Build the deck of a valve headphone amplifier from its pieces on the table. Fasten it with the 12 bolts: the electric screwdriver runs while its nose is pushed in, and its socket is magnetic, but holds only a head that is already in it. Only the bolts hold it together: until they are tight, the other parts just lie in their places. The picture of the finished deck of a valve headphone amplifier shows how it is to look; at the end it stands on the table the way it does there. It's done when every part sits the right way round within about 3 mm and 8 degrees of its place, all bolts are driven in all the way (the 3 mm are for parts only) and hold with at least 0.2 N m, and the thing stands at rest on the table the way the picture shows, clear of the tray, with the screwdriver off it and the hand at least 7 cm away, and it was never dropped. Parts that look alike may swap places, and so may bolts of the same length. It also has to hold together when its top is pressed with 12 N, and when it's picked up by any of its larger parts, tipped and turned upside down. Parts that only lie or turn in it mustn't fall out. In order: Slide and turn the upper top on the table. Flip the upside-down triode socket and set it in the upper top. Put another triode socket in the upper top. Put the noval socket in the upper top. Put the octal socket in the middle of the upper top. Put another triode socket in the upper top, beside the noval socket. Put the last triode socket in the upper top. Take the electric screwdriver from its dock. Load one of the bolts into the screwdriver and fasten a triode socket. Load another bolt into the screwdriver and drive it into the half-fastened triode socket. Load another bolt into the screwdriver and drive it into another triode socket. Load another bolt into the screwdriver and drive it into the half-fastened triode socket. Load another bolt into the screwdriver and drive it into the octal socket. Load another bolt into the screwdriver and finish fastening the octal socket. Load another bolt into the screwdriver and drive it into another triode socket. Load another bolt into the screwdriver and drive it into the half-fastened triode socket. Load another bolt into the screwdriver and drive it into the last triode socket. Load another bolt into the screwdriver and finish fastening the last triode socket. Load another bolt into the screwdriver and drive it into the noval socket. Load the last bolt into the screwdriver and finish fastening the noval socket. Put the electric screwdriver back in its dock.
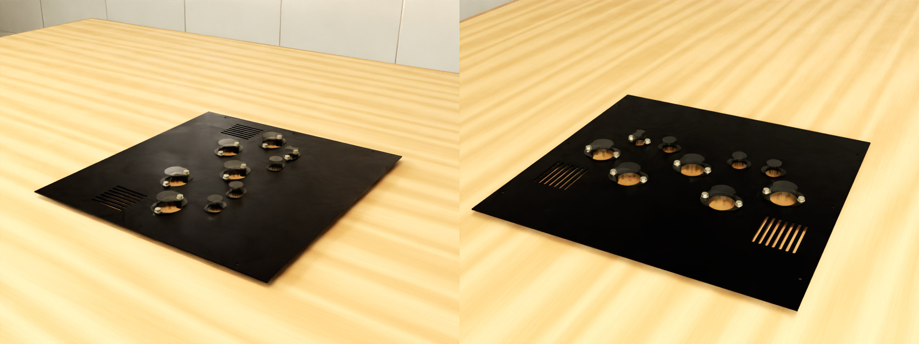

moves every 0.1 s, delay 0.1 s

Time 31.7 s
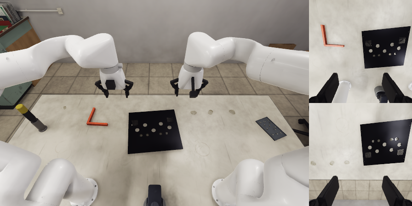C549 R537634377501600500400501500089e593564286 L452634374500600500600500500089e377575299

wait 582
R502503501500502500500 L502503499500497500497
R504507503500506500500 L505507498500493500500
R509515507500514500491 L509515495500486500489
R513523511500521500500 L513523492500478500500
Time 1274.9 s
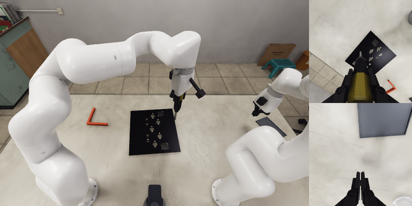C549 R642677379485599493529498404002e608570298 L526628365501600500429501429033e436570307

R439497499495499514500e494498500
R442497496496500514500
R440498495495500515500
R441496498496499514500
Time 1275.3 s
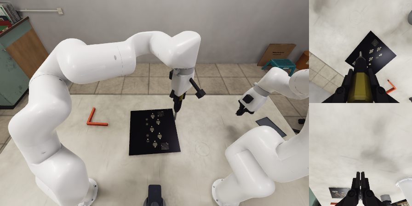C549 R618675379467593486531497405002e604568299 L526628365501600500429501429033e436570307

R441498500495499514500e505503504
R445500501496499514500
R446500502496500514500
R443499502496500514500
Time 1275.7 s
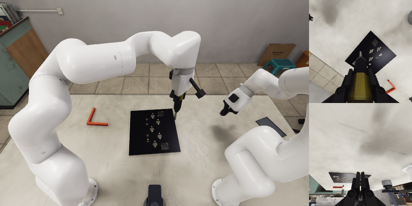C549 R594674378450584480532497405002e605569300 L526628365501600500429501429033e436570307

R441501500496500514500
R445504499496500514500e515510511
R443503499496500514500
R441501499496500514500
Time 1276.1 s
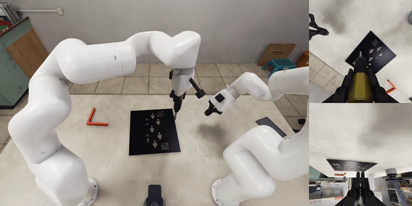C549 R571675378435572476533498406002e609572304 L526628365501600500429501429033e436570307

R441499499497500513500e513513516
R440501498496500514500
R444501496497501513500
R450501492497501512500
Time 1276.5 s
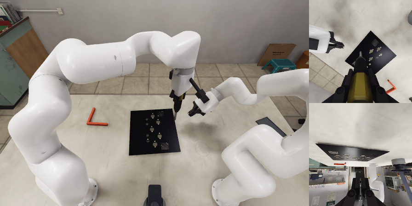C549 R547675378423557471534499406002e615578311 L526628365501600500429501429033e436570307

R460501490498501508500e506510511
R469501492
R483501496
hold
